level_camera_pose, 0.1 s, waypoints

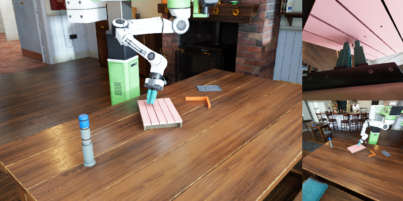R -22 567 1439, -24 85 -46, 89 0 -46, 13. Base. Camera 625, -1 36 93, 100 3 0
R495642610476585454589500454013 B500500500

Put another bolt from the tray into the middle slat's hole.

R494640610476586454589500454013
